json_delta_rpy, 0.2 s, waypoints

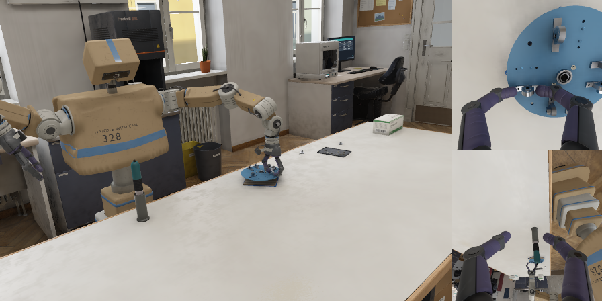R 350 -398 276, 10 43 -90, -97 25 1, 56, tips 0 -36 146, 0 36 146. L 484 473 37, -2 0 -100, -99 14 2, 28, tips 0 22 130, 0 -23 130. Base. Camera 1529 -602 643, -75 59 -31, 63 77 -7

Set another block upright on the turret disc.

{"right": {"position": {"x": -0.2, "y": 0.2, "z": 0.1}, "rotation": {"roll": -0.1, "pitch": 0.0, "yaw": 0.0}, "grip": 0.45, "index": {"index_x": 0.0, "index_y": 0.3, "index_z": 0.0}}, "left": {"position": {"x": -0.5, "y": 0.0, "z": 2.3}, "grip": 0.21, "thumb": {"thumb_x": 0.0, "thumb_y": 0.4, "thumb_z": 0.0}, "index": {"index_x": 0.0, "index_y": 1.7, "index_z": -0.3}}}
